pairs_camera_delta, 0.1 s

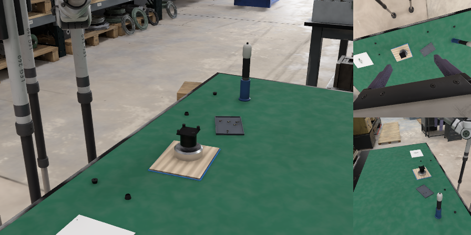R -14 -409 1337, 1 92 40, 46 -36 81, 110. Base. Camera 670, -1 -92 -40

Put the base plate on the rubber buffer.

position x=+1 y=+3 z=-2 rotation rx=+0.0 ry=+0.7 rz=+0.3
